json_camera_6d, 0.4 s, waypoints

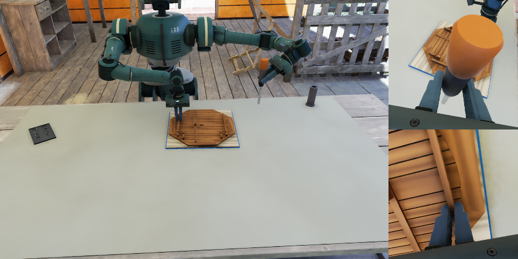R -76 -57 1463, 2 83 56, -100 2 1, 6. L 300 -222 1316, -78 60 20, -21 -55 81, 29. Base. Camera 793, -1 -83 -55
{"right": {"position": [-0.076, -0.057, 1.463], "rotation": [0.004, 0.557, -0.831, -1.000, 0.021, 0.010], "gripper": 0.006}, "left": {"position": [0.300, -0.222, 1.316], "rotation": [-0.592, -0.588, -0.551, -0.212, -0.546, 0.810], "gripper": 0.029}, "base": [0.000, 0.000, 0.000]}

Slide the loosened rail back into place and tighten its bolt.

{"right": {"position": [-0.076, -0.057, 1.462], "rotation": [0.000, 0.550, -0.835, -1.000, 0.019, 0.012], "gripper": 0.000}, "left": {"position": [0.300, -0.223, 1.315], "rotation": [-0.592, -0.589, -0.551, -0.212, -0.546, 0.811], "gripper": 0.000}, "base": [0.000, 0.000, 0.000]}
